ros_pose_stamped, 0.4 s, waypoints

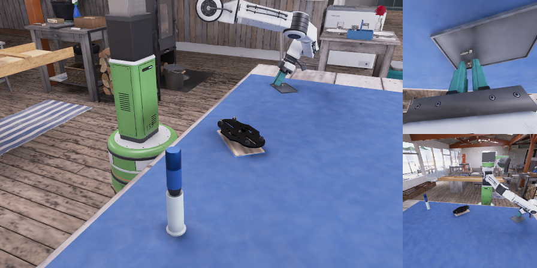R 565 394 22, -37 -24 -90, 55 -83 0, 15. Base. Camera 891 -1287 557, -37 81 -46, 91 42 0
pose: {position: {x: 0.5649, y: 0.3942, z: 0.0221}, orientation: {x: 0.933, y: 0.281, z: -0.216, w: 0.066}}
gripper: {position: 0.0150}
base: {forward: 0.0000, left: 0.0000, turn_left: 0.000}

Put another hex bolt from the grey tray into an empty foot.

pose: {position: {x: 0.5648, y: 0.3942, z: 0.0176}, orientation: {x: 0.933, y: 0.280, z: -0.216, w: 0.065}}
gripper: {position: 0.0000}
